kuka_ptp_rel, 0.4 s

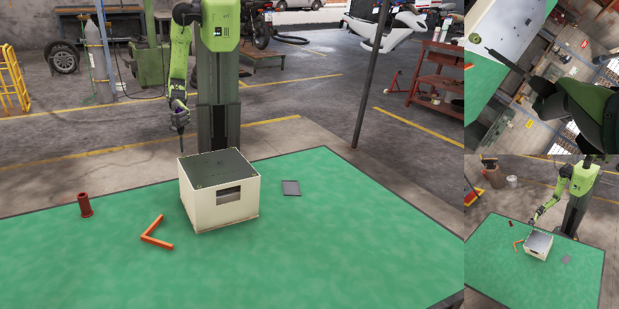R joints -1 9 106 -19 -81, 591 -252 368, 79 -61 -5, 61 79 -5, 0, tips 35 64 102, 20 38 67, 6 37 67, -9 34 61. Torso joints 907. Base. Camera 1662 -177 846, -86 13 -49, 14 99 1

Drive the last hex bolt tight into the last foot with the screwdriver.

PTP_REL {A1 -0.04, A2 0.03, A3 -0.03, A4 -0.44, A5 0.35}
SET_index({index_x -0.9, index_y 0.9, index_z 1.6})
SET_middle({middle_x -1.2, middle_y 0.0, middle_z 0.0})
SET_ring({ring_x -0.2, ring_y -0.3, ring_z -1.1})
